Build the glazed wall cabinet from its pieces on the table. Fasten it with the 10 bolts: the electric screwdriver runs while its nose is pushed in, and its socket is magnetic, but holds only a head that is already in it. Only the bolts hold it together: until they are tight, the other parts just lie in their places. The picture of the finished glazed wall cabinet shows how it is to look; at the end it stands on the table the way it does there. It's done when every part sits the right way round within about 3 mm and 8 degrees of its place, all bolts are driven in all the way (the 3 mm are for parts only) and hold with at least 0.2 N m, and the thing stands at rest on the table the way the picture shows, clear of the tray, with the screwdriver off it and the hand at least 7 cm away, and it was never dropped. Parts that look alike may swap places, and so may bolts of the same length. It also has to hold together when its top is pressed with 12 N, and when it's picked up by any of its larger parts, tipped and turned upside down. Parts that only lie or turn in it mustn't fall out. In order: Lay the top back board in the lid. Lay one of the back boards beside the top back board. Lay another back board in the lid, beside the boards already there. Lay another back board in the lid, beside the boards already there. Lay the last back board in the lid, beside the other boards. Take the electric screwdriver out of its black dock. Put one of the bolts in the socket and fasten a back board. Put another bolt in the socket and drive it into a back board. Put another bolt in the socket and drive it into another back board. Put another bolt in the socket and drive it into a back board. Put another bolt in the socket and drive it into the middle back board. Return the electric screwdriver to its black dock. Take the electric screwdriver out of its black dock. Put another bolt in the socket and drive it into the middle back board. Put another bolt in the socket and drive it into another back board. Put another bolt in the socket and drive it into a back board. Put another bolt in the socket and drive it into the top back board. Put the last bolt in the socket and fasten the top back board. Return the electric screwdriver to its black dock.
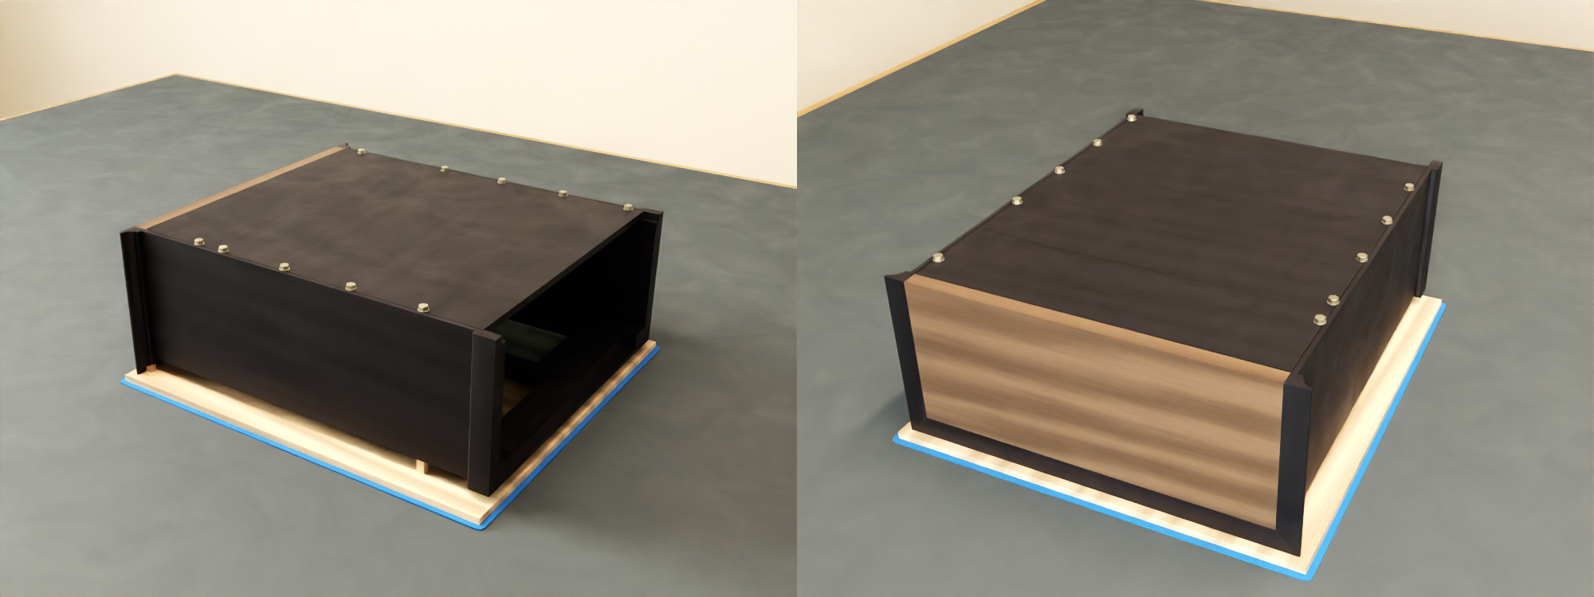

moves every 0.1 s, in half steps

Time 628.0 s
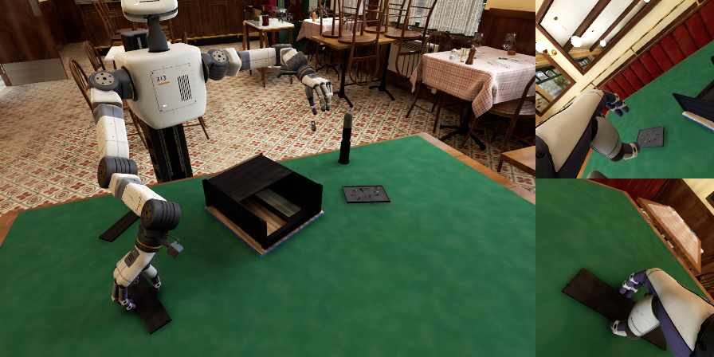C533 R414664375500600500423500436048t515514624i524576625m506577625r490540566l479539560e379623455 L542602519521587455465550579058t515490624i524417626m506417626r490460566l479460559e513581642

R500502500i500497499m500497499r500500497
R500504500i500496500m500496500l500500498
Rt500505500i500496500m500496500
Rt500505500i500496500m500496500r500501499
